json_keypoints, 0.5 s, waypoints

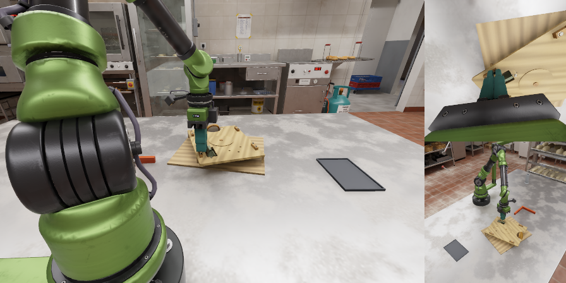R 339 -105 58, -1 0 -100, 98 -18 0, 5. Camera -174 -122 314, 90 -2 -43, -3 -100 -1
{"arm": {"points": [339.3, -104.7, 177.6, 326.4, -102.5, 57.7, 350.9, -107.1, 57.5]}}

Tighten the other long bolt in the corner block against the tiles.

{"arm": {"points": [339.3, -104.9, 177.6, 323.6, -102.5, 57.7, 354.0, -108.3, 57.6]}}
